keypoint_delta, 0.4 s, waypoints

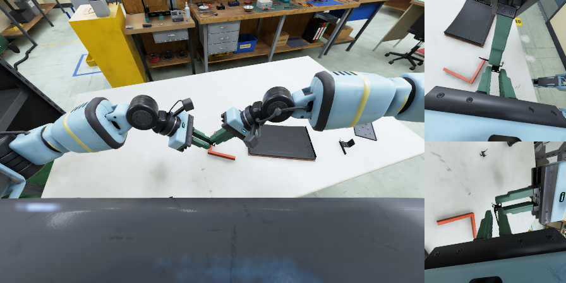R 13 386 269, -69 72 0, -72 -69 -1, 13. L -19 395 262, 74 67 0, 0 0 -100, 17. Base. Head 0 56. Camera 1359, 0 83 56, 100 0 0

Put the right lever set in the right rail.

R499501500491492499509509499 L500500500500500504500500495
